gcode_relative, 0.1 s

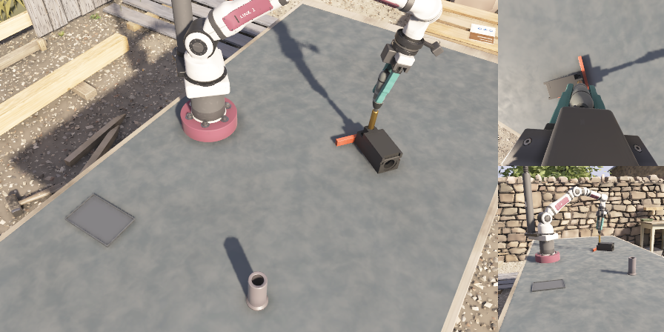R 438 -171 181, -22 4 -97, 20 98 0, 30. Camera -66 -1007 880, 13 67 -73, 98 -18 0

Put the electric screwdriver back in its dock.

G91 G1 X0.0 Y0.3 Z0.6 A0.0 B0.0 C0.0 S0.3
